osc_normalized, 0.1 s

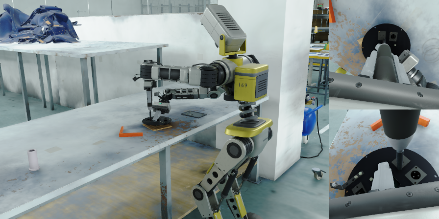R 501 97 43, -15 81 -57, 98 18 0, 0. L 528 105 164, 0 -1 -100, 53 -85 1, 30. Base. Camera -794 1528 649, 62 -73 -27, -77 -64 -3

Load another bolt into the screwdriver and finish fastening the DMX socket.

[0.000, 0.000, 0.000, 0.000, 0.000, 0.000, 1.00, 0.001, -0.002, 0.009, 0.000, 0.000, 0.000, 0.63, 0.000, 0.000, 0.000]
